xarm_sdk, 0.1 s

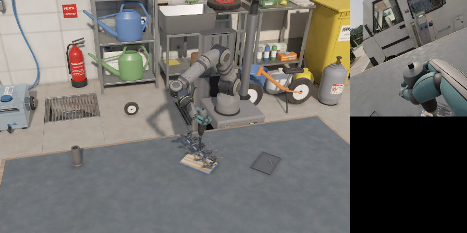R 459 -275 1002, 40 81 -43, 86 -50 -13, 0, tips 13 31 103, 18 46 104, 3 41 103. Base. Camera 1722 -810 1843, -82 25 -52, 28 96 1
arm.set_servo_cartesian([459.0, -274.5, 1001.8, -163.8, -63.2, 45.3])
arm.set_gripper_position(0)
arm.move_thumb(12.8, 31.0, 103.3)
arm.move_index(17.8, 45.8, 104.3)
arm.move_middle(3.3, 41.2, 103.3)
base.move(0.0, 0.0, 0.0)

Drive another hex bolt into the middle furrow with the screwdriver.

arm.set_servo_cartesian([459.3, -273.8, 1003.6, -163.9, -63.1, 45.4])
arm.move_thumb(13.5, 34.3, 102.8)
arm.move_index(17.4, 42.8, 102.7)
arm.move_middle(3.3, 40.2, 102.3)
base.move(0.0, 0.2, 0.0)
